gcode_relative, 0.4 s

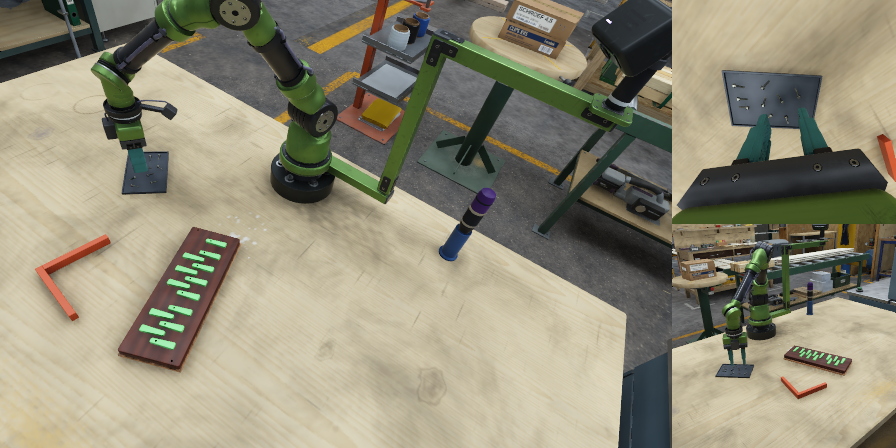R 263 -292 818, 0 0 -100, 51 86 0, 40. Camera 654 378 1460, -62 -24 -74, -53 83 18

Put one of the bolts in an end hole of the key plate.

G91 G1 X4.9 Y-4.1 Z-12.4 A0.2 B0.1 C3.3 S25.0
